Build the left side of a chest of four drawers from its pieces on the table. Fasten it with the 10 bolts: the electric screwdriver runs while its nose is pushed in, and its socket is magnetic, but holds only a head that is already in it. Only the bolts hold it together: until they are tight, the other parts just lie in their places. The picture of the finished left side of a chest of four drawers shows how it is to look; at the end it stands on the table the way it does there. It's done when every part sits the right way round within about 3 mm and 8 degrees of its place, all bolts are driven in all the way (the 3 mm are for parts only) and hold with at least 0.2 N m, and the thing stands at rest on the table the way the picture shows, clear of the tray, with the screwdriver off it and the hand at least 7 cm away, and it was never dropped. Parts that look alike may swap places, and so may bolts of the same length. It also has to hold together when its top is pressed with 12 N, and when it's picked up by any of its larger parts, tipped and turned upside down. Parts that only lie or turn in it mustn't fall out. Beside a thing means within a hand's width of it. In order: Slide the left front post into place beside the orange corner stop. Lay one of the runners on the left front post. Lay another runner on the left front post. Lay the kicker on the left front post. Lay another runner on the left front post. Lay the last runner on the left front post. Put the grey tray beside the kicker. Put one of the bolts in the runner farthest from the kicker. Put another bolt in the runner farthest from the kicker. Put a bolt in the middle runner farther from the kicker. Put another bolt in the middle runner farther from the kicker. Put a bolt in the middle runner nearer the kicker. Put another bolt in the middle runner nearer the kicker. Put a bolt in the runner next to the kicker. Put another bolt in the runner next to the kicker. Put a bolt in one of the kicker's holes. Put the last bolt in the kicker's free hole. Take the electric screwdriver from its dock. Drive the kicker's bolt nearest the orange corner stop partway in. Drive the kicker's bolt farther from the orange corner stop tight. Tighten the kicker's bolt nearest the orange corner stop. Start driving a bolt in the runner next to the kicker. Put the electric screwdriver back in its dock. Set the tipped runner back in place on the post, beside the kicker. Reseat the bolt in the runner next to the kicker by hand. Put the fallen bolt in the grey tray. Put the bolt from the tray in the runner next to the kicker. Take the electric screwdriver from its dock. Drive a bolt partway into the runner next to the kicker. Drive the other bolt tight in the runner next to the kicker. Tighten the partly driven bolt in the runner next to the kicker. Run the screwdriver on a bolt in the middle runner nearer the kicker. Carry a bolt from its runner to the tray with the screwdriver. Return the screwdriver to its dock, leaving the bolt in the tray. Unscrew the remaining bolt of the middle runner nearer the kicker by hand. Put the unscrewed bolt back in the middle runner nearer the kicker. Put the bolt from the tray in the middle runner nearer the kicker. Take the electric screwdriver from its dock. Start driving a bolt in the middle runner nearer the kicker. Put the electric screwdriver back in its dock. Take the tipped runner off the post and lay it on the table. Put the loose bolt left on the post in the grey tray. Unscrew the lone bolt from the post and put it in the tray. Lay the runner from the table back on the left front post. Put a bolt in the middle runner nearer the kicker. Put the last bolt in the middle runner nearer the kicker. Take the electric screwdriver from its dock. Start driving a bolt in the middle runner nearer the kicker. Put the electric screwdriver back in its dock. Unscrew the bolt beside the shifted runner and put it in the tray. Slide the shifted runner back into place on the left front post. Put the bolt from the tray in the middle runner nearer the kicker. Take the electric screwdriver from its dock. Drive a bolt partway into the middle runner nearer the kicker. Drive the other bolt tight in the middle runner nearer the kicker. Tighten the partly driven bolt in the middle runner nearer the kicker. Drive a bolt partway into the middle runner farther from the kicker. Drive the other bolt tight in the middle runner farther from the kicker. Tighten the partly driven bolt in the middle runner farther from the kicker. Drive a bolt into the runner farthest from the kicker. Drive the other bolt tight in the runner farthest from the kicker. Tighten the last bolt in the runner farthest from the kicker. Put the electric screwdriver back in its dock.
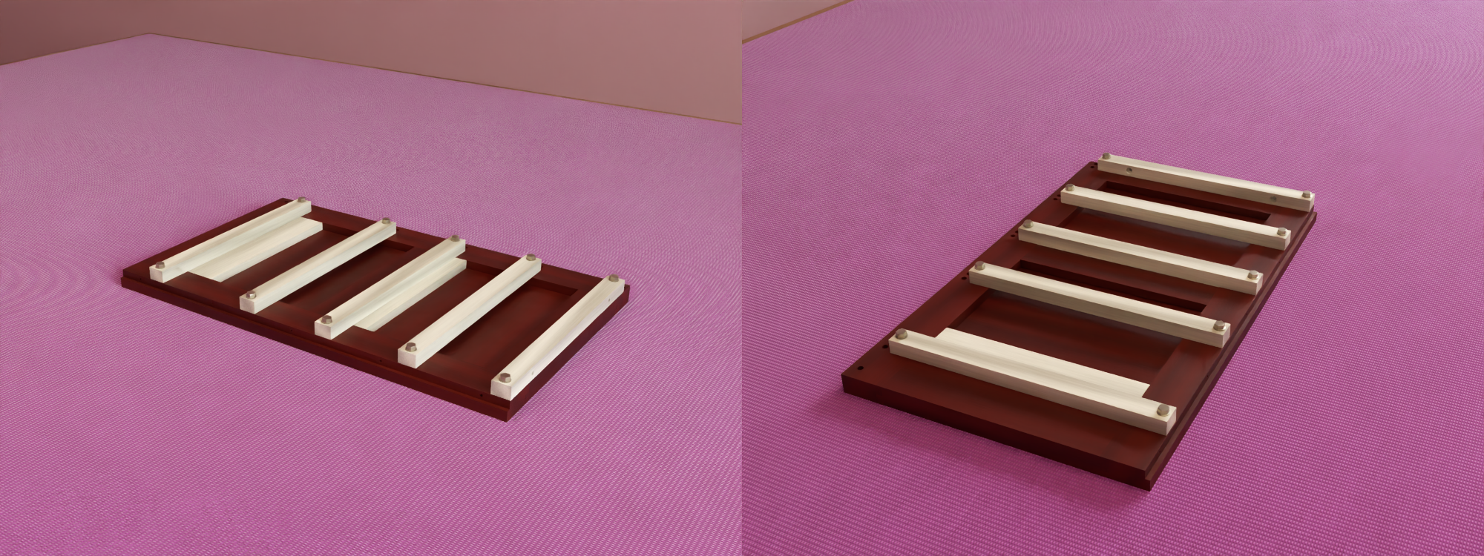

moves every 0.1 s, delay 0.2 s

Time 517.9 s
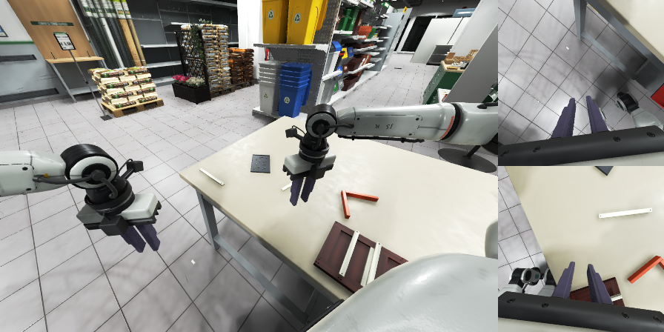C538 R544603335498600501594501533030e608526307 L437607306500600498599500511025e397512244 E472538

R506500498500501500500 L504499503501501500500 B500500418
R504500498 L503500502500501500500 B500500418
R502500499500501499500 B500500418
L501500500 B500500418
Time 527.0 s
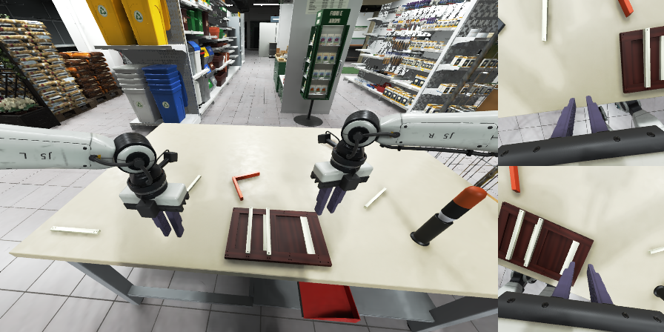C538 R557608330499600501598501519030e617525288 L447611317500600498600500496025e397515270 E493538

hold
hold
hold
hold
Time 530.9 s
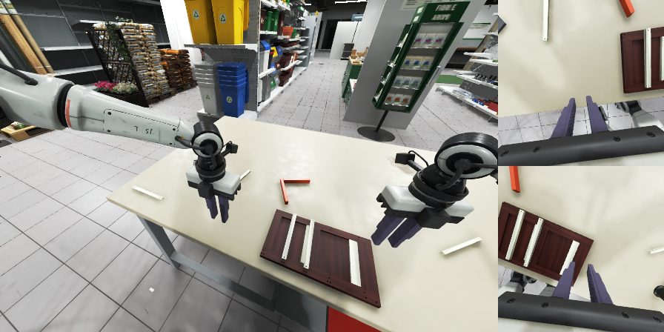C538 R588605306499600501599501485030e630522246 L479608330499600498593500464025e417512302 E508538

L471504516500483500500e477513495
L469505517500481500500
L469505518500481500500
L469505517500481500500e481514494
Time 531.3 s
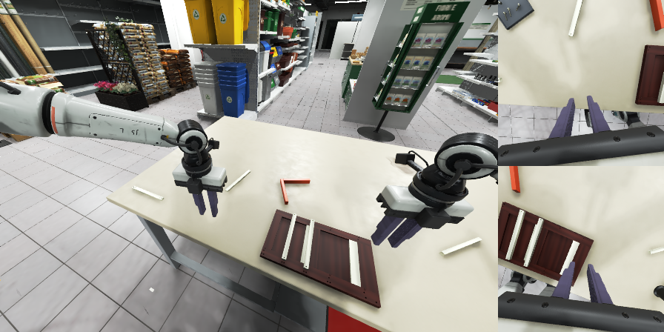C538 R588605306499600501599501485030e630522246 L468610336500600498599500486029e410515300 E508538

L468505517500481500500
L466505518500481501500
L467505518501481501500
L468505518501481500500e486514494
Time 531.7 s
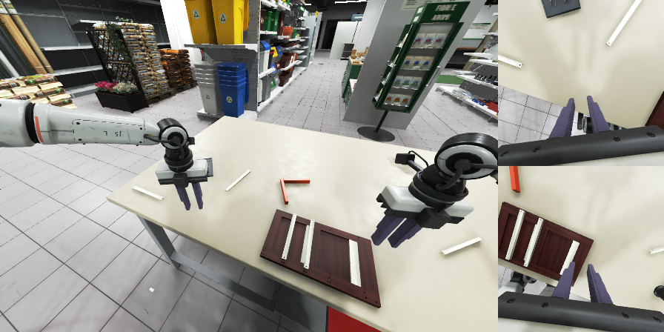C538 R588605306499600501599501485030e630522246 L454612344501600498599500515029e401520297 E508538

L468505518500481500500
L468505517500481500500
L469504518501481501500
L469504517500481501500
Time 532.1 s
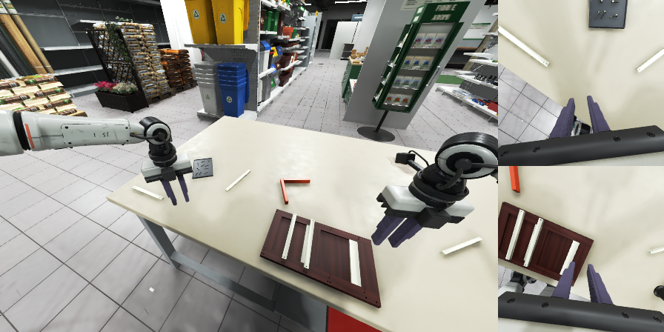C538 R588605306499600501599501485030e630522246 L439614351501600498590500543029e396525295 E508538

L468503517500481500500
L468504517501481500500
L468504517501481501500
L468504518500481501500
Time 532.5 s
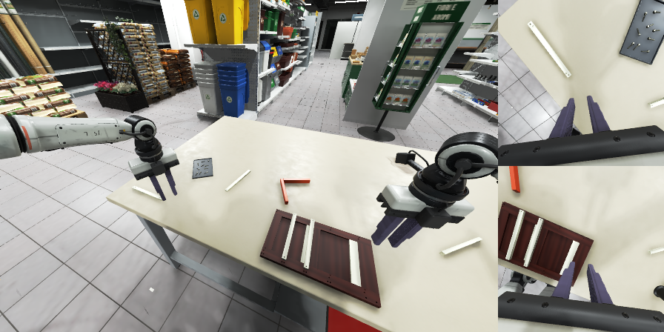C538 R588605306499600501599501485030e630522246 L425616358502600498574500567029e394527294 E508538

L468505518500481500500
L469506517500482500500
L473508515501484501500
L481513511501489501500
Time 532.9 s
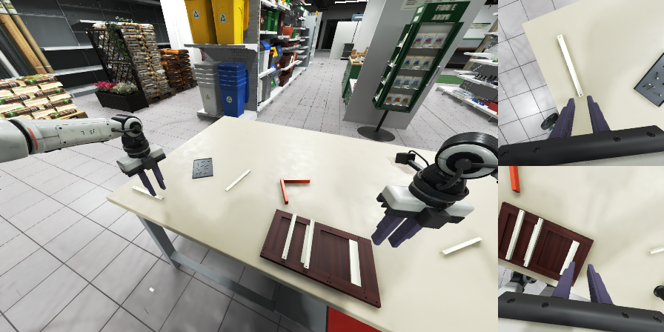C538 R588605306499600501599501485030e630522246 L411618365502600498552500586029e395531295 E508538

L489516507501494500500
L495517503500497500500
L498514501
hold
